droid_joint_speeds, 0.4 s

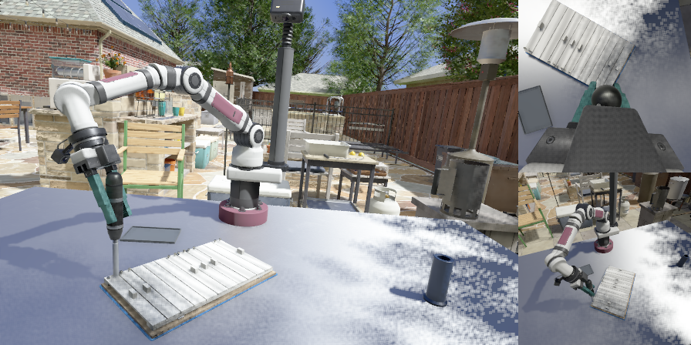R joints 37 55 54 -5 98 -145, 460 -225 157, 13 41 -90, 95 -30 0, 31. Camera 1064 57 396, -98 -1 -21, -3 100 7

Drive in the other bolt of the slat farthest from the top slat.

[0.00, 0.00, 0.00, 0.00, -0.01, 0.00, 1.00]
